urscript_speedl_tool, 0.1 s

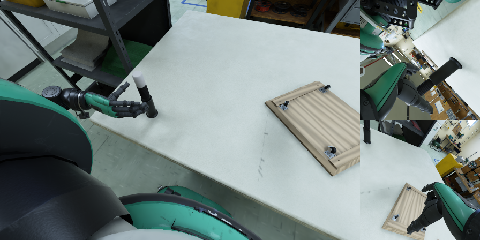R 430 252 174, 0 100 0, -31 0 95, 72, tips 15 -12 123, 15 105 124, 6 44 74, -10 40 66, -21 39 60. L -172 384 329, 78 10 62, -61 -15 78, 96, tips 15 13 123, 21 -106 124, 4 -106 125, -12 -107 121, -29 -105 102. Base. Head 27 52. Camera 513, -5 85 52, 100 6 0

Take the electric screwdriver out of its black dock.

speedl(in_tool([0.000, 0.000, 0.000, 0.00, 0.00, 0.00]), a=5) # right
rq_move(64) # right
set_thumb([0.000, 0.000, 0.000]) # right
set_index([0.000, 0.000, 0.000]) # right
set_middle([0.000, 0.000, 0.000]) # right
set_ring([0.000, 0.000, 0.000]) # right
set_little([0.000, 0.000, 0.000]) # right
speedl(in_tool([-0.009, 0.011, 0.127, 0.00, 0.00, 0.00]), a=5) # left
rq_move(0) # left
set_thumb([0.000, 0.000, 0.000]) # left
set_index([0.000, 0.000, 0.000]) # left
set_middle([0.000, 0.000, 0.000]) # left
set_ring([0.000, 0.000, 0.000]) # left
set_little([0.000, 0.000, 0.000]) # left
set_base([0.000, 0.000, 0.00])
set_head([0.00, 0.00])
